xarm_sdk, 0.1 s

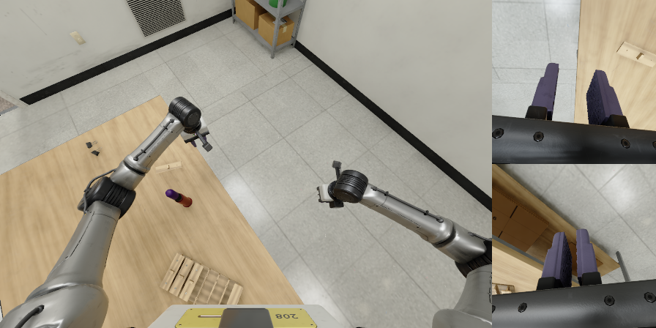R 342 -300 948, 1 0 -100, 0 -100 0, 10. L 566 191 990, 0 1 -100, -45 89 1, 34. Base. Head 0 69. Camera 216 0 1612, 37 0 -93, 0 -100 0
right.set_servo_cartesian([341.8, -299.9, 947.6, 180.0, -0.3, 0.2])
right.set_gripper_position(91)
left.set_servo_cartesian([566.1, 191.3, 990.1, 179.5, 0.4, -153.2])
left.set_gripper_position(304)
base.move(0.0, 0.0, 0.0)
head.move(0.0, 68.5)

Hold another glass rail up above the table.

right.set_servo_cartesian([341.7, -299.8, 947.5, 179.9, -0.3, 0.2])
left.set_servo_cartesian([559.1, 233.3, 960.1, 179.5, 0.4, -155.2])
